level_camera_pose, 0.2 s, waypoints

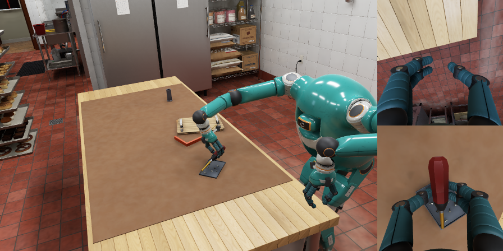R 87 847 1336, 34 94 1, 62 -21 -75, 24, tips 0 -21 145, 12 20 146, -12 21 146. L 425 776 849, 0 100 0, 100 0 6, 29, tips 0 24 145, 12 -22 146, -12 -23 146. Base. Camera 1669, -3 45 89, 100 7 0
R522712584534594501562479425024t500500500i500500500m500500500 L606694462500600500600500506029t500500500i500500500m500500500 B500500500

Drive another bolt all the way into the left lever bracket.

R524714587533594502563480425010t500522490i500482493m500481493 Li500499500
